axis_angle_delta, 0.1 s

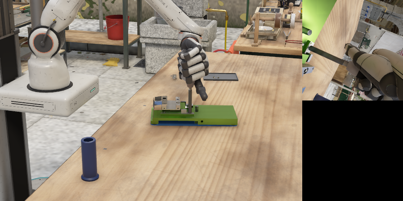R 572 -130 922, -44 -84 -30, 89 -46 -1, 0, tips 93 135 113, 31 49 92, 8 49 78, -17 49 73, -40 53 82. Base. Camera 948 -1615 1415, -27 90 -34, 96 29 0

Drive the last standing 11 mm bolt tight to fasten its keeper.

position: -0.1 0.1 -0.3; rotation: -0.58 0.46 -0.67 0.5; thumb: -0.2 0.1 0.0; index: 0.1 0.2 -0.5; middle: 0.0 0.3 0.0; ring: 0.0 0.2 -0.2; little: 0.0 0.1 -0.1
base: 0.0 0.0 0.0
